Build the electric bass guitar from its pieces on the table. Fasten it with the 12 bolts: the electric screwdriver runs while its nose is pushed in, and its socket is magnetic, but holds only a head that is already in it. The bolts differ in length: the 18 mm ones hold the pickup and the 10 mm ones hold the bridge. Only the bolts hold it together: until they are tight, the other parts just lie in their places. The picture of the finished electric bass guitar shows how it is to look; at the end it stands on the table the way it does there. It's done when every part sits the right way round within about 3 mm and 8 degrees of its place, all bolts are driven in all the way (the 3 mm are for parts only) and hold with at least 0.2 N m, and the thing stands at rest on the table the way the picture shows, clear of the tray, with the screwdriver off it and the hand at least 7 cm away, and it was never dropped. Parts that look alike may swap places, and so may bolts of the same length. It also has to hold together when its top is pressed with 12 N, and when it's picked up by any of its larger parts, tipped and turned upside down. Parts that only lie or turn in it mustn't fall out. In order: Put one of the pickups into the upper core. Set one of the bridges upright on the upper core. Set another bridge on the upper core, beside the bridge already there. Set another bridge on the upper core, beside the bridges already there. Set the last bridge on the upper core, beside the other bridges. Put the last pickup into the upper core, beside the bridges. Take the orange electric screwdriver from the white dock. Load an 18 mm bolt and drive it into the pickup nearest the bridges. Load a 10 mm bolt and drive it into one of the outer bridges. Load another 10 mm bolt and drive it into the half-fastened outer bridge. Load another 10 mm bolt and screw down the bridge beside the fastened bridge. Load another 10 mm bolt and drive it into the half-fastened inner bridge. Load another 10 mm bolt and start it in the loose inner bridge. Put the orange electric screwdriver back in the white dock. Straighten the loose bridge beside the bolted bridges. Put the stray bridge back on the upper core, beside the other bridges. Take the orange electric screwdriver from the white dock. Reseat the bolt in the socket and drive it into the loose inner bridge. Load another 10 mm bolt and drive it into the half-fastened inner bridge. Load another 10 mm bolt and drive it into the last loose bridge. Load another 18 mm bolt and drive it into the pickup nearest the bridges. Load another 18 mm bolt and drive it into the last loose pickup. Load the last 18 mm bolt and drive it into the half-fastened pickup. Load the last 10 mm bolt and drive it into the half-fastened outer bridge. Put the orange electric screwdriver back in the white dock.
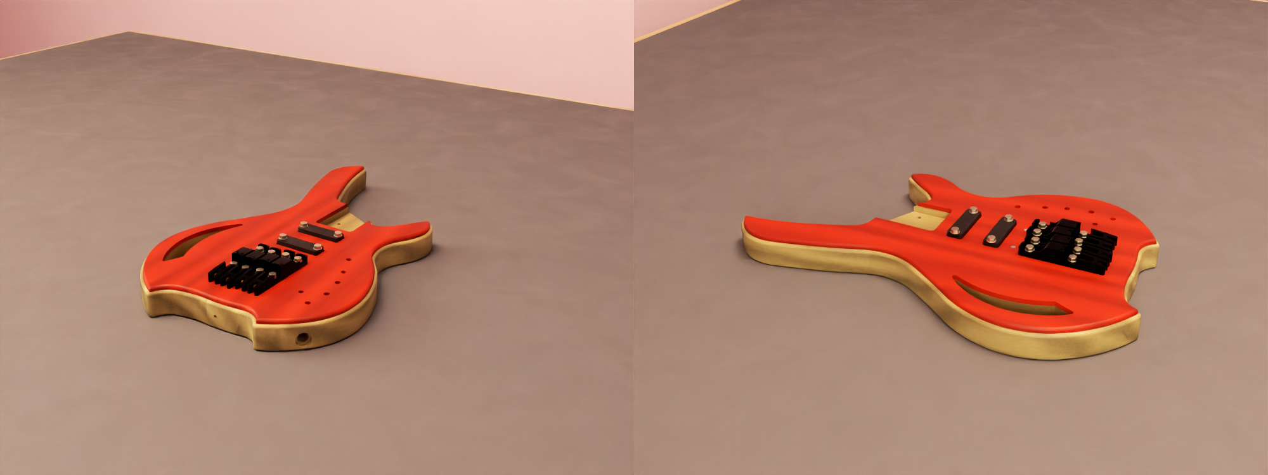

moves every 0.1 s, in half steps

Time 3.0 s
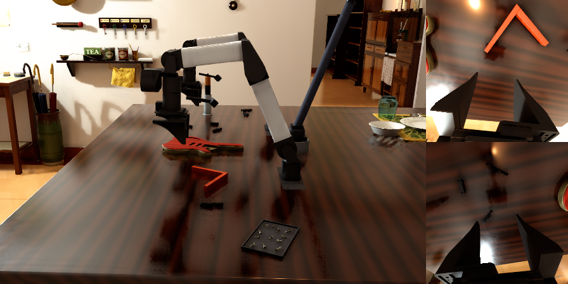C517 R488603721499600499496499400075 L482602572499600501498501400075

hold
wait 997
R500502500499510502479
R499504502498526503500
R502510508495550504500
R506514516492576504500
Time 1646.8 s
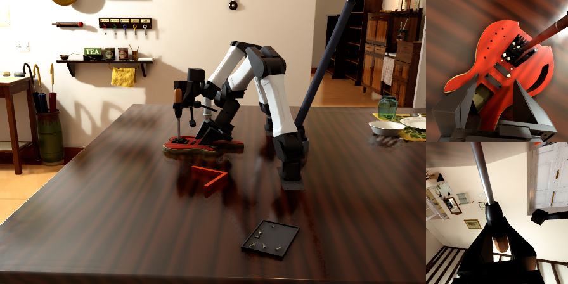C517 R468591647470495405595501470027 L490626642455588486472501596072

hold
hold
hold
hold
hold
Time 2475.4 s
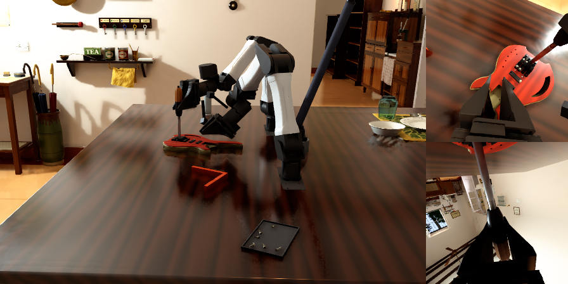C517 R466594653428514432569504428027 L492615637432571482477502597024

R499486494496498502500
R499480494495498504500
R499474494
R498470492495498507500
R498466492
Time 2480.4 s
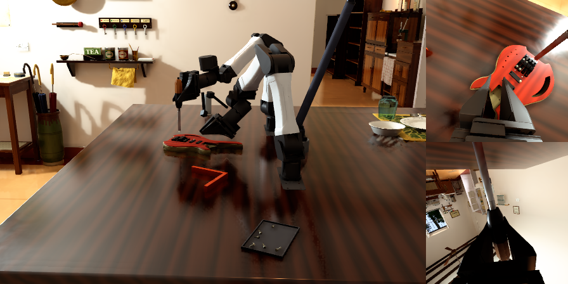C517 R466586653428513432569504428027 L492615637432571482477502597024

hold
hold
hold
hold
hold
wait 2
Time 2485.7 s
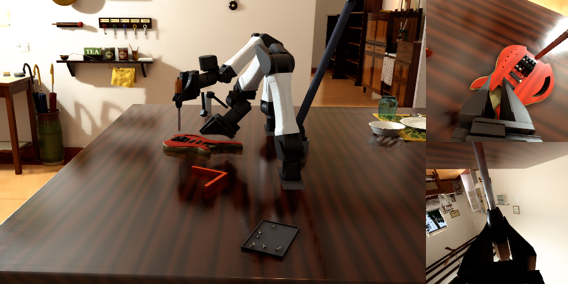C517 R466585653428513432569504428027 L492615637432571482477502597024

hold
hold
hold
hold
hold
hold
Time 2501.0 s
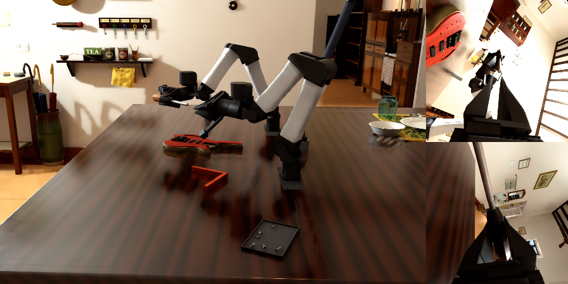C517 R455586650437499422503400499027 L487588623433502575463412470016

hold
hold
hold
hold
hold
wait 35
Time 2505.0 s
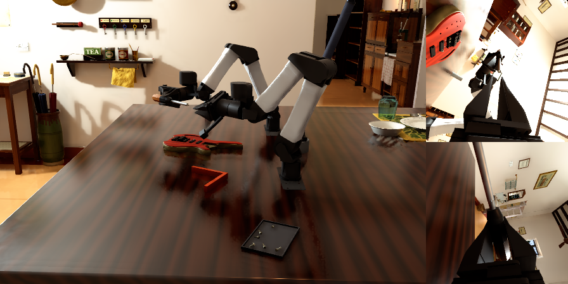C517 R455586650437499422503400499027 L487588623433502575463412470016

hold
hold
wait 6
L499496502499500504500
L496490502494498513500
L492484504485496521500
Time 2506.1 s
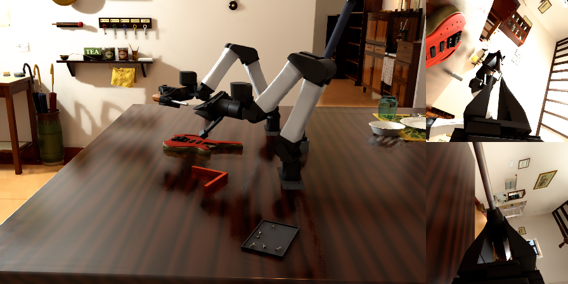C517 R455586650437499422503400499027 L487589623434503575464412471016

L488478504477494533500
L485474507472494541500
L483472510466494545500
L484470513468494546500
L484470513469494544500
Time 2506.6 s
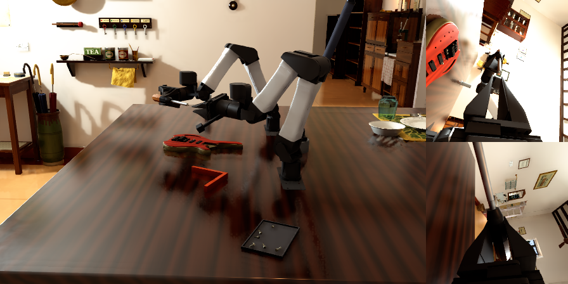C517 R455586650437499422503400499027 L485587626432503574481403486016

L486474513473494539500
L486480513479496530500
L488482514
L486484513493498514500
L488486511
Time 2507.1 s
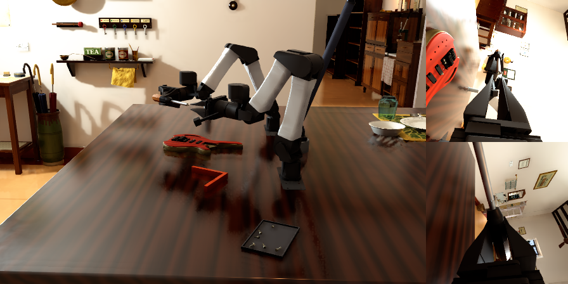C517 R455586650437499422503400499027 L483586629431502573493400496016

hold
L492488504
hold
hold
L497490501
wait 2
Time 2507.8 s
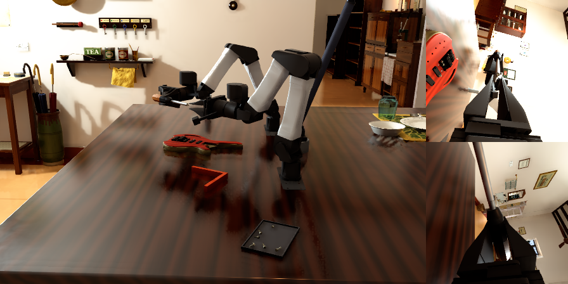C517 R455586650437499422503400499027 L482586630431502573494400497016

hold
hold
hold
hold
hold
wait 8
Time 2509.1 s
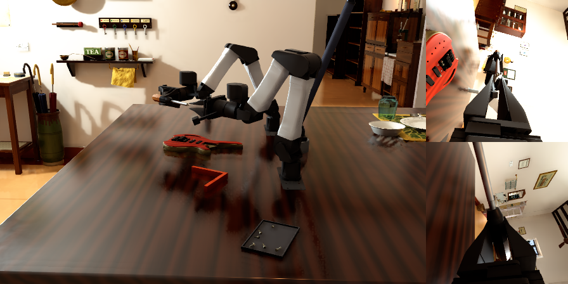C517 R455586650437499422503400499027 L482586630431502573494400497016

hold
hold
hold
hold
hold
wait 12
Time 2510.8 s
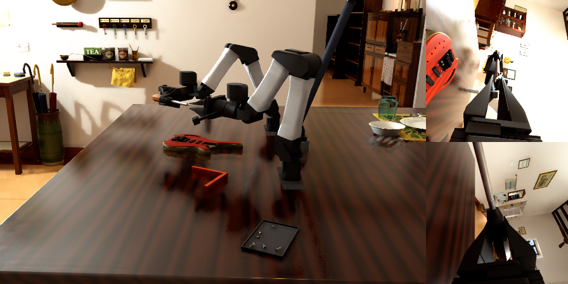C517 R455586650437499422503400499027 L482586630431502573494400497016

hold
hold
hold
hold
hold
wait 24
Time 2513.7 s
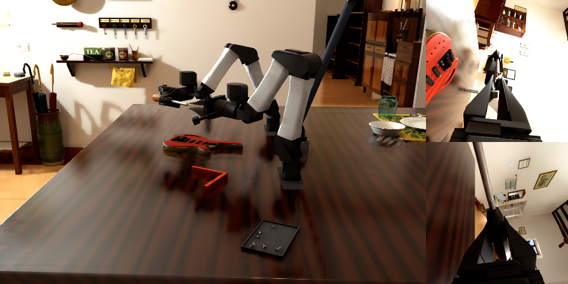C517 R455586650437499422503400499027 L482586630431502573494400497016

hold
hold
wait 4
L498492499499500504493
hold
hold
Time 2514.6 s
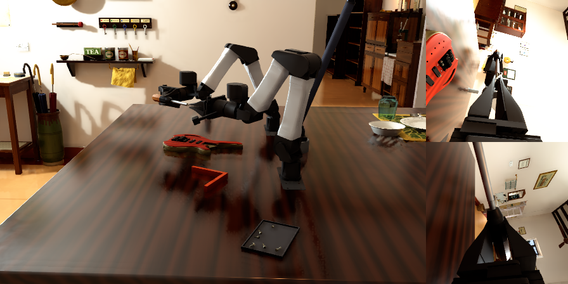C517 R455586650437499422503400499027 L482586629431502573494400497008

L499492502
L498492503
L497492505
L494494508
L494494508
L493492510
L494490508
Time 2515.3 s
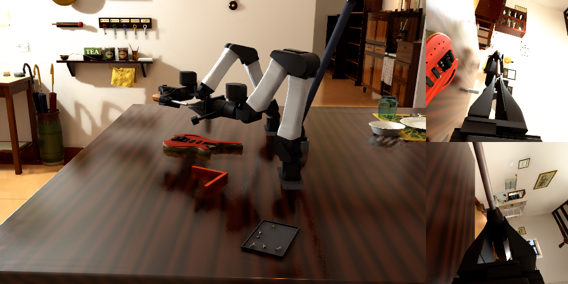C517 R455586650437499422503400499027 L481586631431502573494400497008

L494488508
L494490505
L494492505
L492492504
hold
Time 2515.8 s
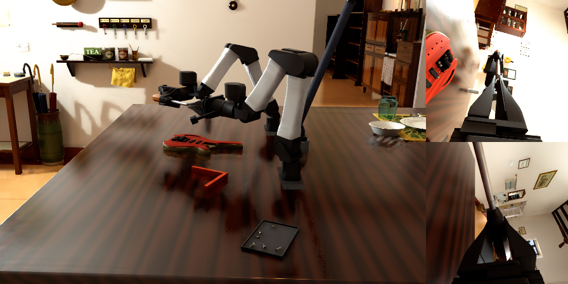C517 R455586650437499422503400499027 L480586632432502573494400497008

hold
hold
hold
hold
hold
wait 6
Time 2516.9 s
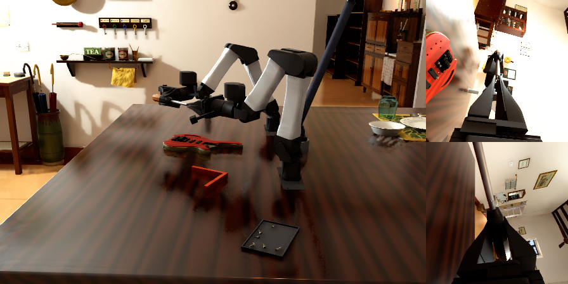C517 R455586650437499422503400499027 L480586632432502573494400497008

hold
hold
hold
hold
hold
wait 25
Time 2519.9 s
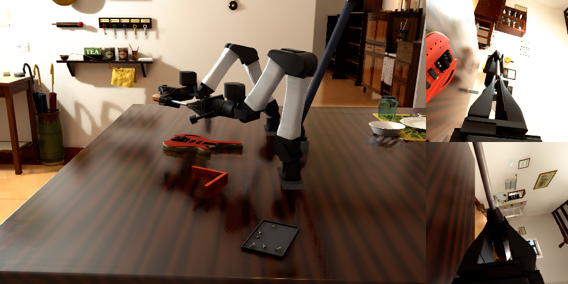C517 R455586650437499422503400499027 L480586632432502573494400497008

hold
hold
hold
hold
hold
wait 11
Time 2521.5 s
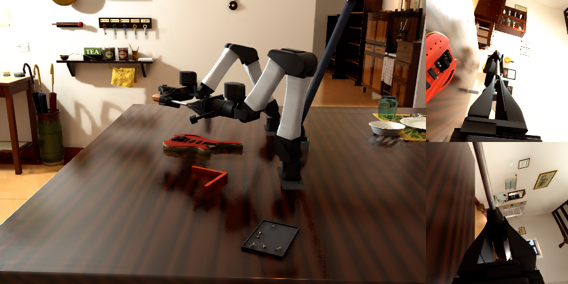C517 R455586650437499422503400499027 L480586632432502573494400497008

hold
hold
hold
hold
hold
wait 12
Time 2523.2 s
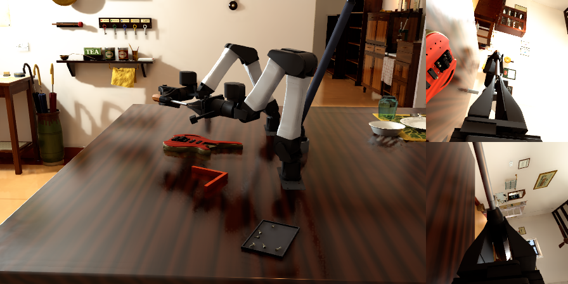C517 R455586650437499422503400499027 L480586632432502573494400497008

hold
hold
hold
hold
hold
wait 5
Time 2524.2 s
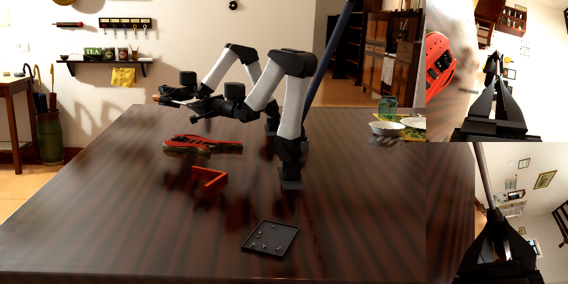C517 R455586650437499422503400499027 L480586632432502573494400497008

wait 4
L497492501
hold
hold
L496492502
hold
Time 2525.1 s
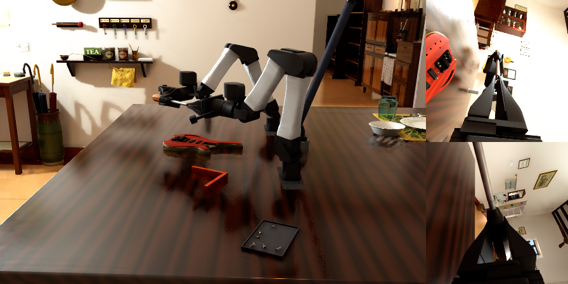C517 R455586650437499422503400499027 L480586632432502573494400497008

hold
L496490499
hold
hold
L499492502502498504492
hold
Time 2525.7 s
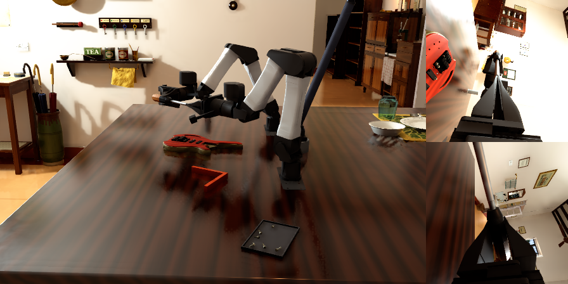C517 R454586651437499422503400499027 L479586632431501573495400497001

hold
L498494499
hold
hold
hold
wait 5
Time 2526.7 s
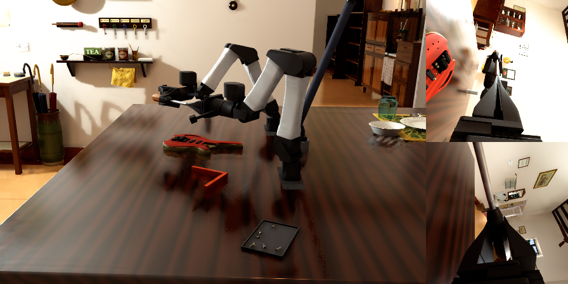C517 R454585651437499422503400499027 L479585632431501573495400497000

hold
hold
hold
hold
hold
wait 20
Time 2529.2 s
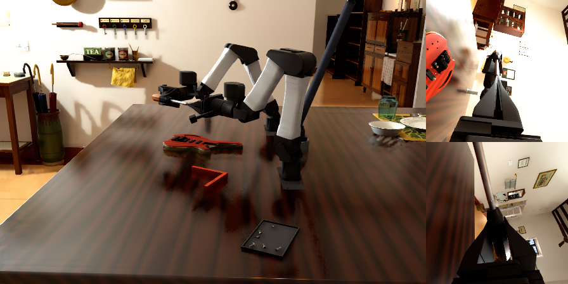C517 R454585651437498422503400499027 L479585633431501573495400496000

hold
hold
hold
hold
hold
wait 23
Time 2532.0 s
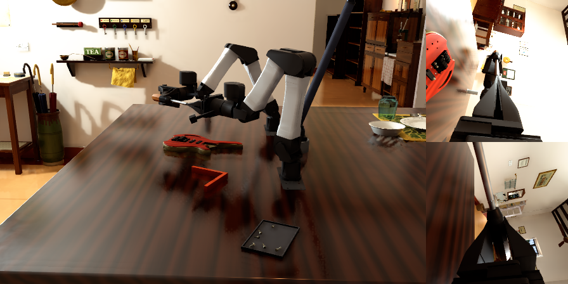C517 R454585651437498422503400499027 L479585633431501573495400496000

hold
hold
hold
hold
hold
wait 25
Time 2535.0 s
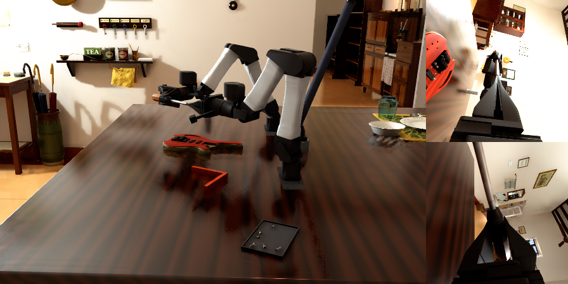C517 R454585651437498422503400499027 L479585633431501573495400496000

L498498499499500502514
L498498499499500502509
hold
hold
hold
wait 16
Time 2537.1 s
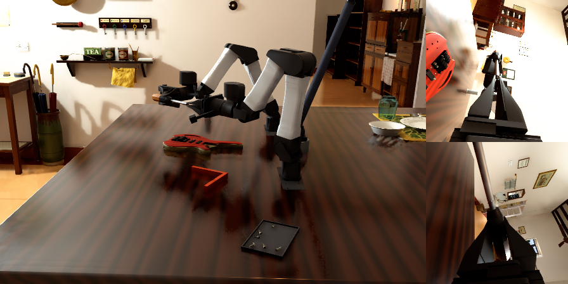C517 R454585650437498422503400499027 L479585632431501572495400496008

hold
hold
hold
hold
hold
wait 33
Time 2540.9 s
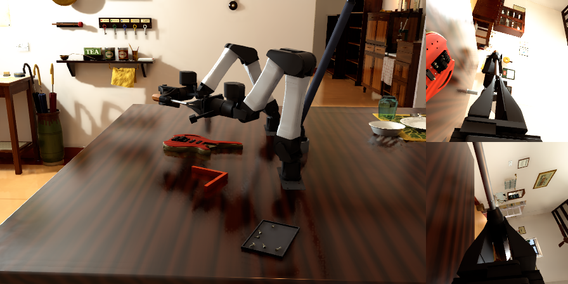C517 R454585650437498422503400499027 L479585632431501572495400496008

hold
hold
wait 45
L501498498
L505496493499498502500
L506494487501498503500
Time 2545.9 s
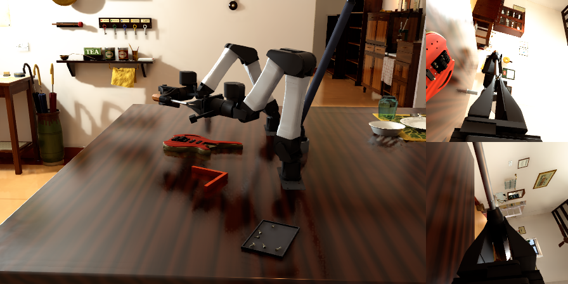C517 R454585650437498422503400499027 L479585632431500572496400496008

L511498484
L514500480
L519500479
R503484499500500510500 L524500475499500502516
R503490499510502517500 L532502468499500502500
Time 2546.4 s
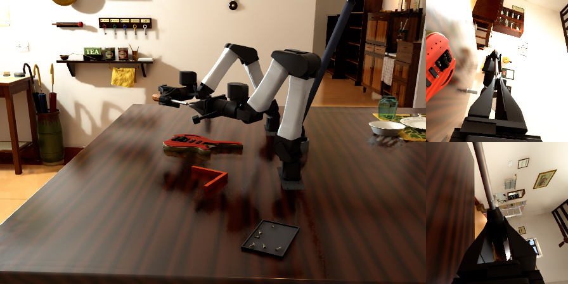C517 R455585650437498422503400499027 L482585629430500572496400496015

R503496499526506530500 L538506463
R507494500547510547500 L542510461
R510490502567512566500 L541510462
R513484506582514579500 L533508470
R515484510593514587500 L522514479493500495500
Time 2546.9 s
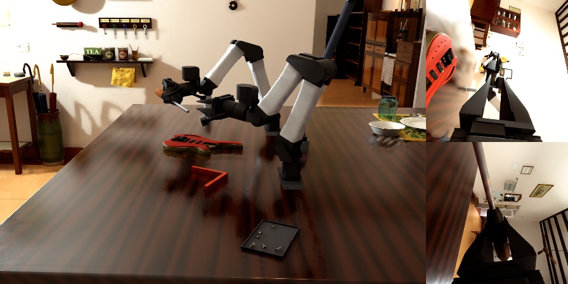C517 R457583650435501424526406476027 L489583621430497571499400494024

R517484514599512588500 L507532486486496488500
R516484519602512588500 L497558491473488479500
R517480521605510587500 L490586493453480465500
R517478521602508585500 L487606494432474458500
R518472520597506582500 L492616494409472452500
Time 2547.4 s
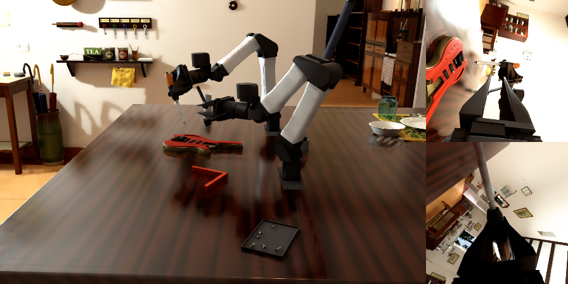C517 R463578650430507429561454435027 L490588622428511568490401505024

R517472517585506574500 L502624494390472451500
R515476510565504557500 L510618492377476456500
R509484504542502541500 L517606490370482463500
R497496501 L519592486366488473500
R488504499 L519574486364494481500
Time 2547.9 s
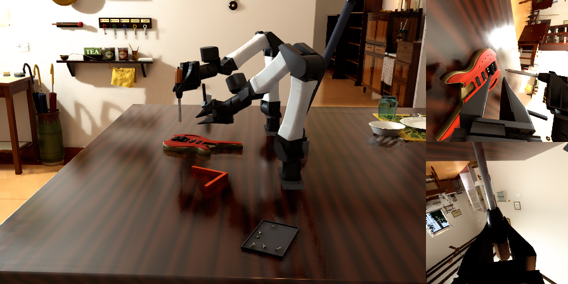C517 R467576650427511432568501427027 L489602630430559540468423556024

R489506502 L518562488366502490500
R492504502 L516550491369510497500
R494490501498502513500 L513540499377514502500
R491478499 L511530505390518504500
L508522510416516505500
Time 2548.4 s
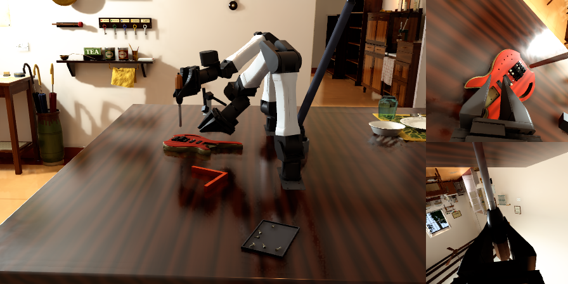C517 R467581651427515433568503426027 L491612636432574497471477593024

L506514509442514503500
L503508502
hold
hold
hold
